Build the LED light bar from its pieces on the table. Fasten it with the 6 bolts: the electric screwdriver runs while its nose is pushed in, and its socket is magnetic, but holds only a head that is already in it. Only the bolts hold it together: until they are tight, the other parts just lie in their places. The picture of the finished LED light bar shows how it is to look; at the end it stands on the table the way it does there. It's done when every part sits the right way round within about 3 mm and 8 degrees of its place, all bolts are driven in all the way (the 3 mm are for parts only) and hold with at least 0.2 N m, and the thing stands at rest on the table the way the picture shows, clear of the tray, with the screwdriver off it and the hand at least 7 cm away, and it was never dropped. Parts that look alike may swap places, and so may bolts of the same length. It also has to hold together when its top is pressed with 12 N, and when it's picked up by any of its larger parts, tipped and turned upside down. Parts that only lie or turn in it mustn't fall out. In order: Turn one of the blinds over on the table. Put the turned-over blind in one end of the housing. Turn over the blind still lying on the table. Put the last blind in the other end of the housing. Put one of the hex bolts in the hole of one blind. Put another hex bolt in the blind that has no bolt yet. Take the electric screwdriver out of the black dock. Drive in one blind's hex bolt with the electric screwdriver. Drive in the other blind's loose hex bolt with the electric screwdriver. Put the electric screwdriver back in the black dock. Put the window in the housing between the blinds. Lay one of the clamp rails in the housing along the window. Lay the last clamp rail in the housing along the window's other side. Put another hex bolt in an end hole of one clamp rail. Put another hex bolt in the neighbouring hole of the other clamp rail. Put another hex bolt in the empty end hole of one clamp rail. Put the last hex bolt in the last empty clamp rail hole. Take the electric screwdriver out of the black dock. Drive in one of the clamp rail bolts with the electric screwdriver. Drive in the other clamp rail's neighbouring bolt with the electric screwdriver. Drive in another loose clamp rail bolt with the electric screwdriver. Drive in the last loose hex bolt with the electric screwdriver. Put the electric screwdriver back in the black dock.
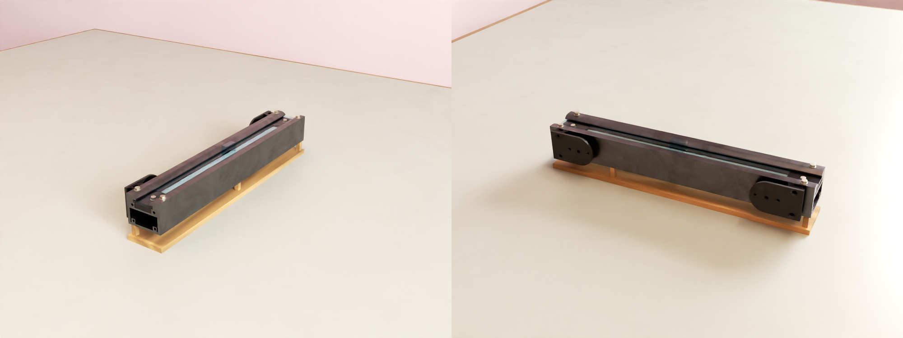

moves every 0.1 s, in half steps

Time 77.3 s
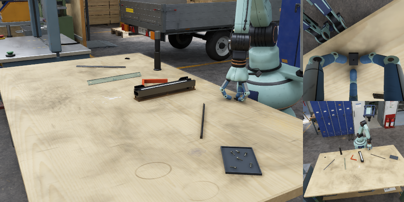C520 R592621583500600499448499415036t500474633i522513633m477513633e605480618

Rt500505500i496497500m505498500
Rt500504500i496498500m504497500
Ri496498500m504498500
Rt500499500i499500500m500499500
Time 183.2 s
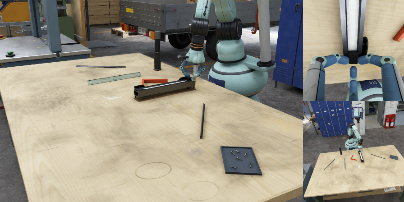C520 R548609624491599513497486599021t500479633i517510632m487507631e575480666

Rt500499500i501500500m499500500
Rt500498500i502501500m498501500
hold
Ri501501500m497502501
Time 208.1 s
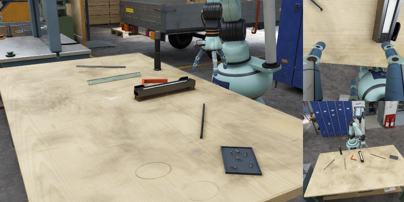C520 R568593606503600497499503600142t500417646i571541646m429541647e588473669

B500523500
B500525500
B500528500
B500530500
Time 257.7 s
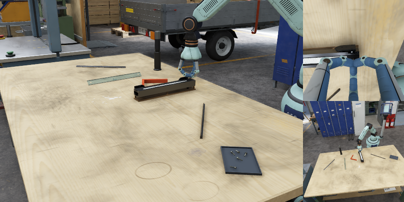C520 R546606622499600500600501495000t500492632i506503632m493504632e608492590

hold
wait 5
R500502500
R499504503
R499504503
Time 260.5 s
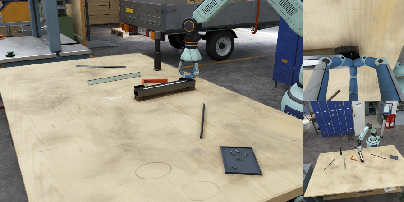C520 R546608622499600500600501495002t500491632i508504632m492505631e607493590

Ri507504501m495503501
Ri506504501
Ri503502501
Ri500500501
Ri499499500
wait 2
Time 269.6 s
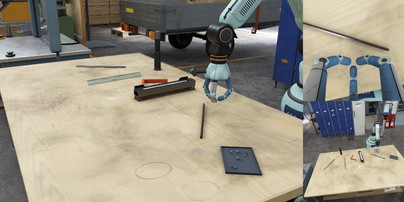C520 R560605533499600500536500593014t500485633i514508633m487507632e621484556

R511504399497464499500
R516506400498462501500
R520508400498462501500
R520510400499462498500
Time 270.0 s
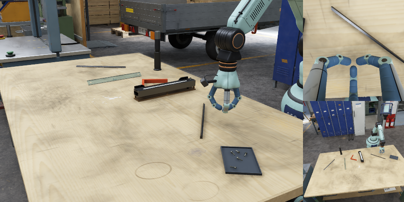C520 R564607511499600500508500600014t500485633i514508633m487507632e620487548

R517512399499464498500
R517510397498464501500
R516506401498464501500
R514506400497462499500
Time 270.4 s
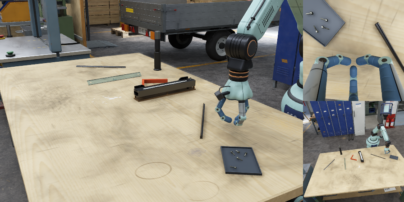C520 R567608492499600500484500599014t500485633i514508633m487507632e619493537

R512510406497462499500
R509512415498464501500
R511512425498462501500
R511512441500464500500
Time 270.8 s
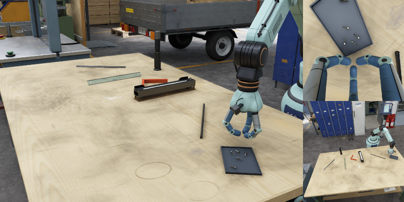C520 R570611471500600500453500588014t500485633i514508633m487507632e618501527

R507512456498468501500
R504510468498474501500
R503508481498482501500
R503504492
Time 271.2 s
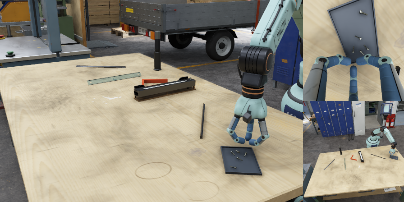C520 R571613465499600499439500579014t500485633i514508633m487507632e618505523

hold
hold
hold
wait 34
R498502496
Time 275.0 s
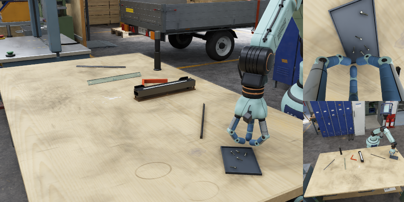C520 R571613465499600499439500579014t500485633i514508633m487507632e618505523

R497506493
R495512489
R494516485
R496518486
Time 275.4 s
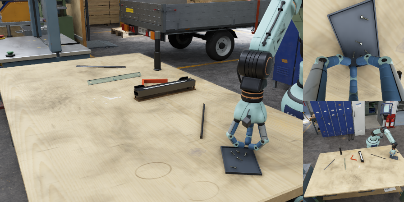C520 R570616462499600499439500579014t500485633i514508633m487507632e617508521

R498522490
R498516496500500500500
hold
hold
R500500500
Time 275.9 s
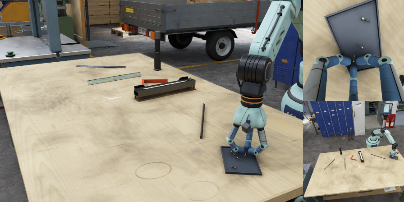C520 R570618461499600499439500579014t500485633i514508633m487507632e616510520

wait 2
R499504498
R499510498
R499510498
R498506501
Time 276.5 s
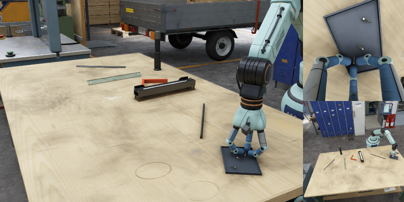C520 R570620461499600499439500579014t500485633i514508633m487507632e616511519

R500506500
R500506500
R500506500
R501506502
R500500500
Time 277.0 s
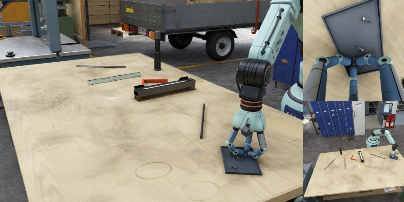C520 R570621461499600499439500579014t500485632i513507632m487507632e615512519

R500500500
hold
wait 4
R501500502t500505500i496498500m504498500
hold
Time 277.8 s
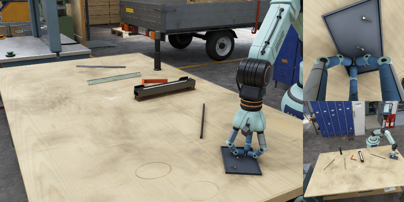C520 R570621461499600499439500579010t500488632i512507633m489507632e615512519

R500502500i496498500
Rt500504500i496498500m504498500
Rt500504500i496498500m504498500
Rt500504500i496498500
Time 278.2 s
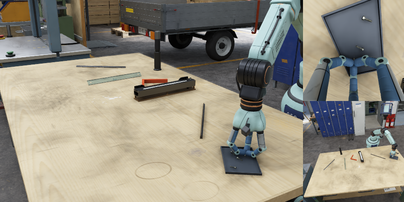C520 R570621461499600499439500579002t500492633i508505633m492505633e615512519

Rt500500499i498499498m501499498
Rt500500498m502499497
R500502500
Rm502499499
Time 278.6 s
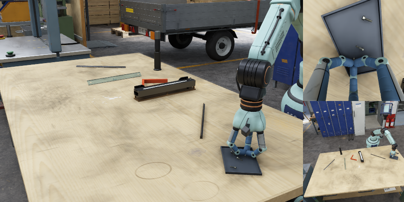C520 R570621461499600499439500579002t500491632i508505632m492505632e615512519

Rt500501500
hold
R500502500
hold
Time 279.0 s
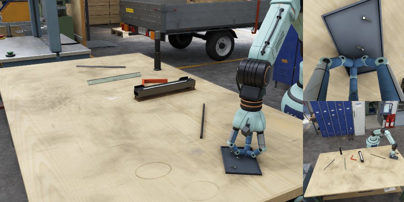C520 R570621461499600499439500579002t500491632i508505632m492505632e615512519

hold
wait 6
R500498500
R500494500
R500492500
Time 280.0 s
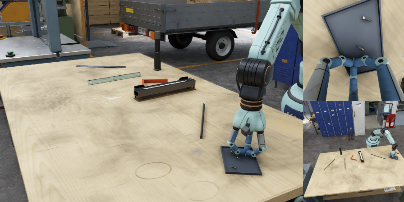C520 R570621461499600499439500579002t500492632i508505632m492504632e615511519

R500488500
R500486500t500502499i499498499
R499488494500498500500
R498492481500494500500
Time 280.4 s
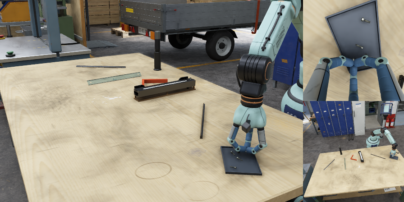C520 R570618461499600499439500579001t500492632i508504632m493504632e616510519

R497492467502488499500
R498488455500484500500i498499499
R501486447499482498500
R501484441500482500500
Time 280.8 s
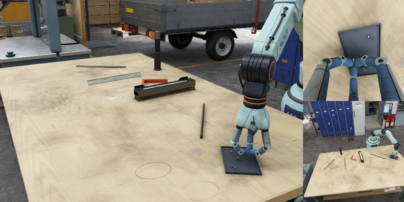C520 R569615452500600499430501572001t500492632i508504632m493504632e616516515

R500490444500482500500
R500500450500482500500
R497510462498484501500
R495516474498488501500
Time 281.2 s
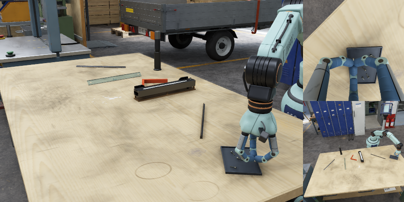C520 R569615441500600499421500562001t500492632i508504632m493504632e616526509

R498514486500492500500
hold
Rm501498499
hold
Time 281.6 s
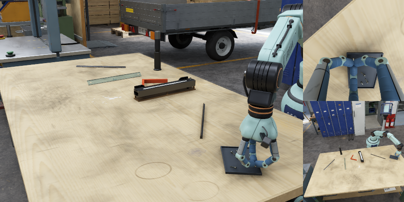C520 R569617439500600500419500559001t500492632i508504632m493504632e616529507

hold
Rm502499499
hold
hold
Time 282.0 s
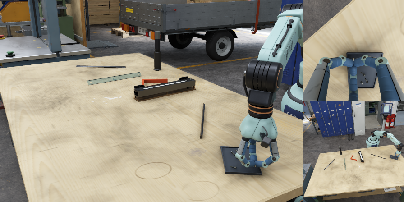C520 R569617439500600499419500559001t500492632i508504632m492504632e616529507

hold
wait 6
R499500498
R499502494
R500504489
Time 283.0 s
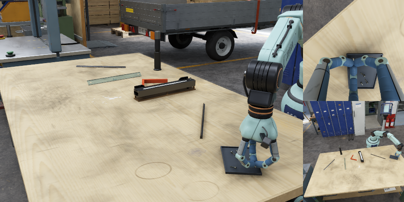C520 R569617438500600499419500559001t500492632i508504632m492504632e616529507

R499506487
R499506487
R497506488
R499508492
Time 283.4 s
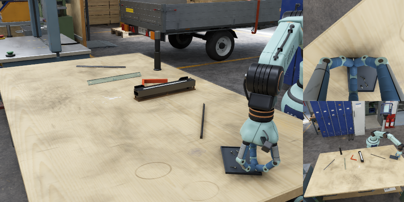C520 R568618435500600499419500559001t500492632i508504632m493504632e616534505

R501508497
R500504500
R500504500
hold
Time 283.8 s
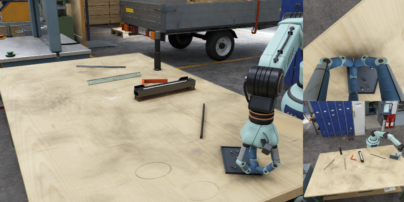C520 R569619435500600499419500559001t500492632i508504632m493504632e616535505

R500502500
hold
hold
Rm502500499
R500502500
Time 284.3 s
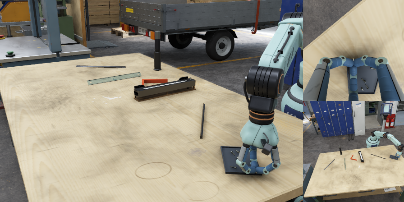C520 R569619435500600499419500559001t500492632i508504632m493504632e616535505

hold
Rm501499499
hold
Rt500501499i498500499
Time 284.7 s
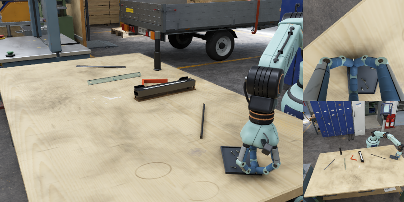C520 R569619435500600499419500559001t500492632i508504632m493505632e616535505

Ri499500500m501500500
Rt500499500i501501500m499501500
R500500500t500497500i503501500m497502500
hold
